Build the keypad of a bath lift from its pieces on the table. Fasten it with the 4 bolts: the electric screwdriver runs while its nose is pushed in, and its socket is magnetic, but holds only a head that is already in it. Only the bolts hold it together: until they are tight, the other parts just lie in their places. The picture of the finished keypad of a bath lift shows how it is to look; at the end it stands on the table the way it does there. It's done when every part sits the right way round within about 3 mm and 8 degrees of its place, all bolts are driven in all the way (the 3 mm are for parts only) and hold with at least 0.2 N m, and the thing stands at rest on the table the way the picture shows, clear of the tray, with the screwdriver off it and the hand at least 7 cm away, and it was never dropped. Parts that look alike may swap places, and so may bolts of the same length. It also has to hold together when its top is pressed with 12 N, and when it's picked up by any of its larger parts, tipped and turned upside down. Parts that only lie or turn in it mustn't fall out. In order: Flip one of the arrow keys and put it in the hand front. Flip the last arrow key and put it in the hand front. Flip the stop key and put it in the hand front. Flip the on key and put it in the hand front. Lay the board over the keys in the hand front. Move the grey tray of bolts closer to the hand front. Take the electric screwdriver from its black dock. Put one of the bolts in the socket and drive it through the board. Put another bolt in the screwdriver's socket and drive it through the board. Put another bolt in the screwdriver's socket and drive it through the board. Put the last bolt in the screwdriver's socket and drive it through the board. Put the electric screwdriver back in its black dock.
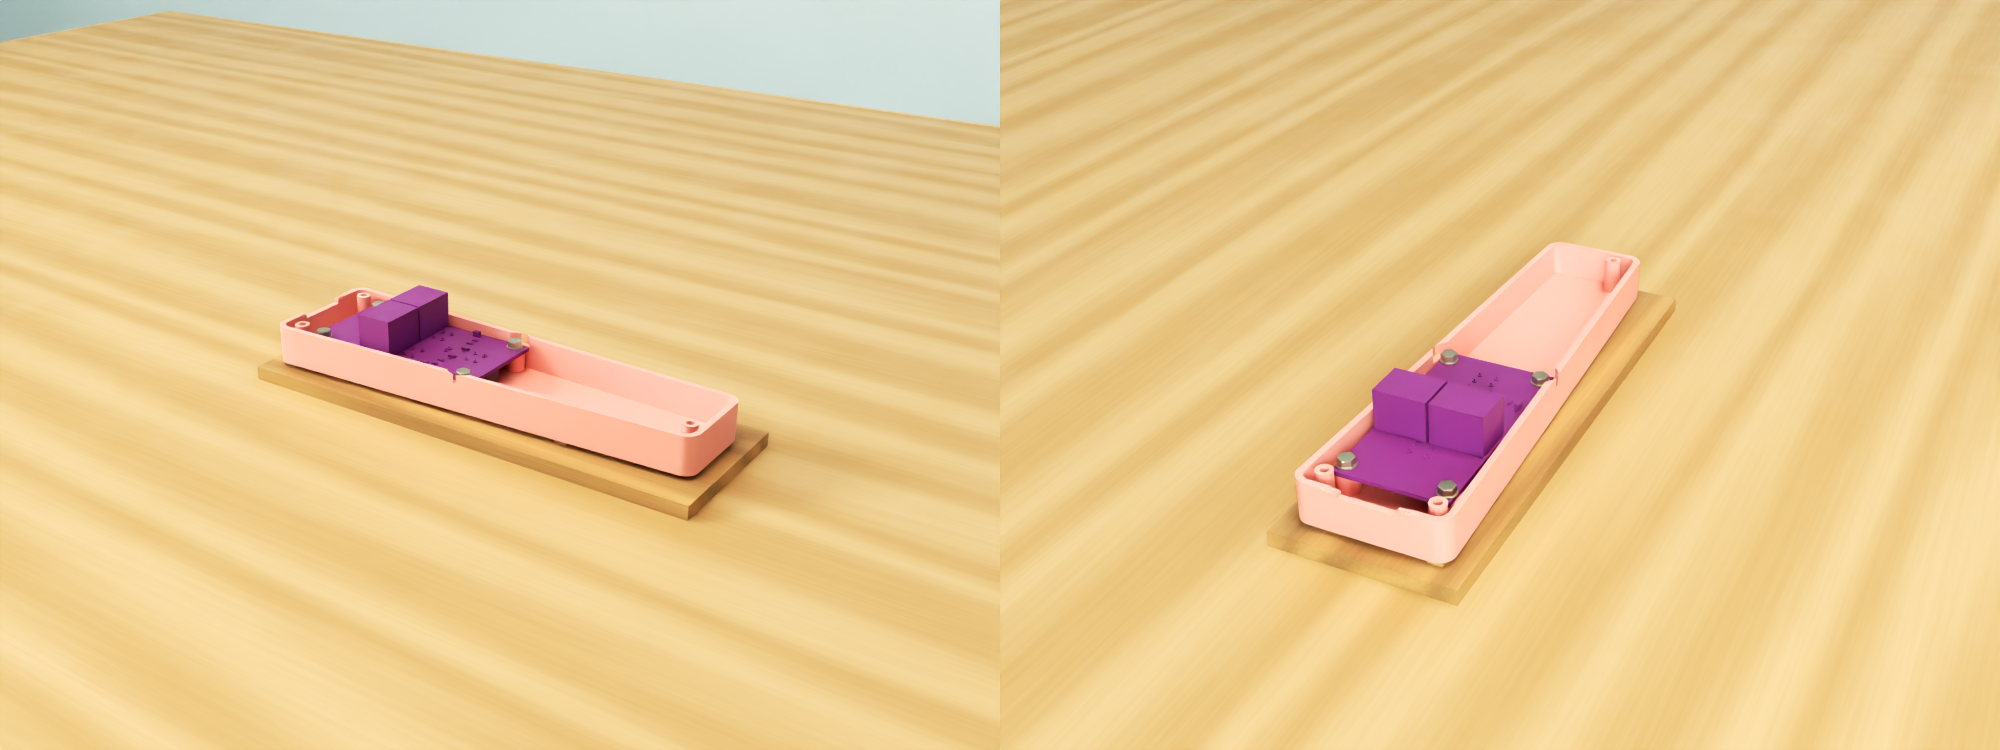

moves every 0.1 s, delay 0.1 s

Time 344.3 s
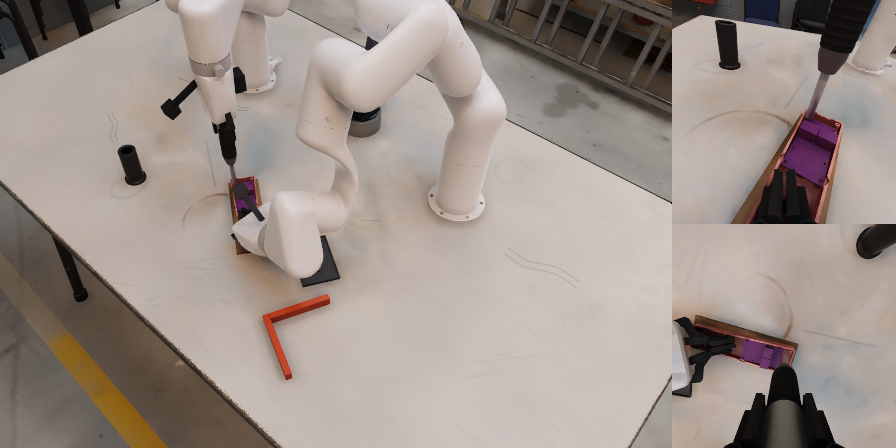C549 R442704489501600501454500589031e449607589 L451741465453545575579483559003e519625465

R500507501
R500507501
R500507501
hold
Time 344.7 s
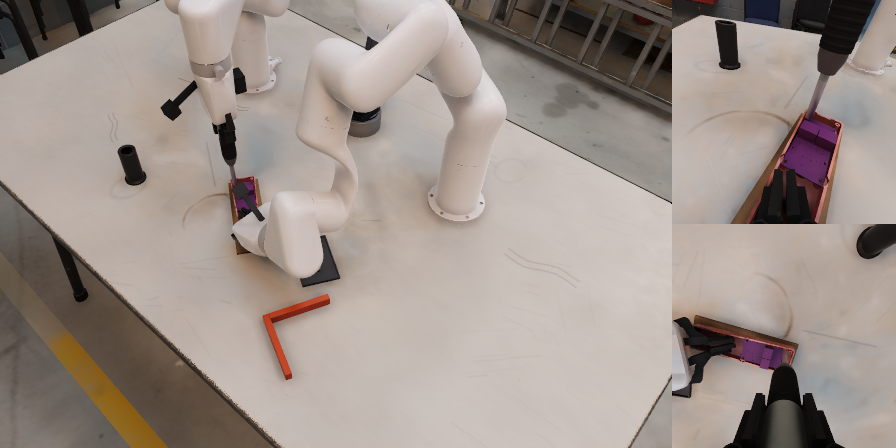C549 R442704489501600501454499589031e449607589 L451741465453545575579483559003e519625465

R500508501
hold
R500509501
hold
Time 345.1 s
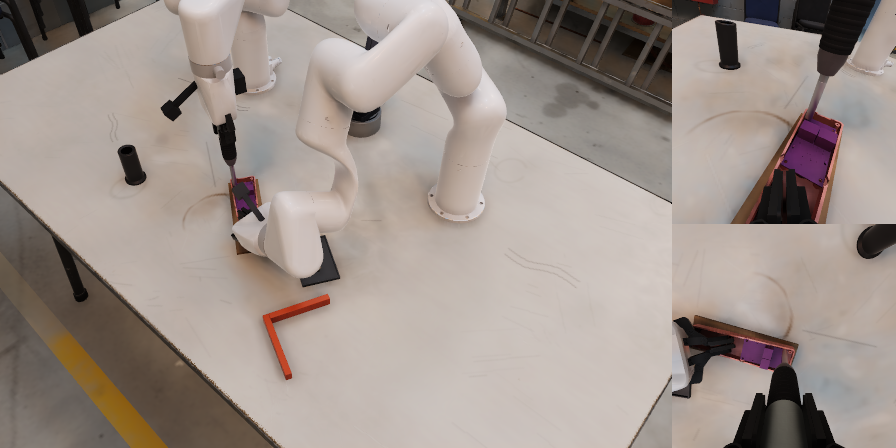C549 R442704489501600501454499589031e448607588 L451741465453545575579483559003e519625465

hold
hold
R500509502
hold
